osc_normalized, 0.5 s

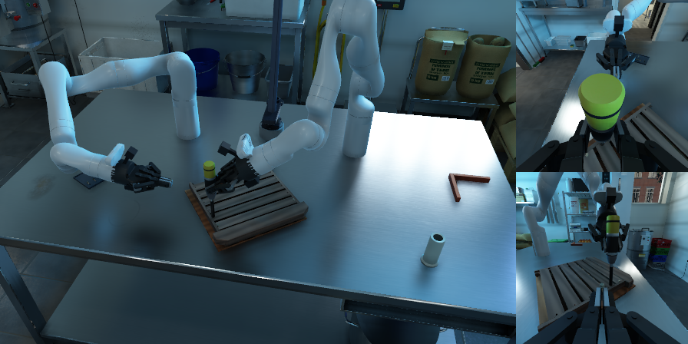R 519 -242 129, 0 99 -15, 100 0 0, 1. L 545 -75 168, 6 -81 -58, -100 -7 -1, 31. Camera 1415 219 914, -78 -15 -61, -19 98 0

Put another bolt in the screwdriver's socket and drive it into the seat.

[0.000, 0.000, 0.000, 0.000, 0.000, 0.000, 1.00, 0.011, -0.008, 0.025, 0.000, 0.000, 0.000, 0.99]
